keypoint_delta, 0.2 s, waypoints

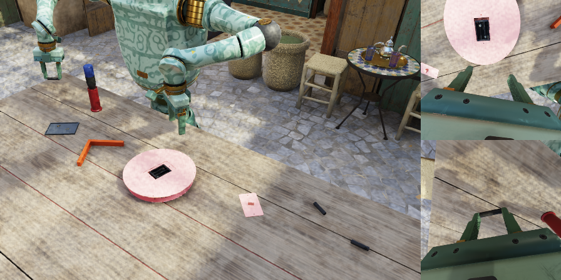R -670 730 1437, -5 100 -6, 100 6 8, 48. L -100 665 983, 0 100 -1, -42 1 91, 78. Base. Camera 836, 1 60 80, 100 -1 0

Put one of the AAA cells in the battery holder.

R490483482530504483492498535 L500500500500500500499501500 B500499500
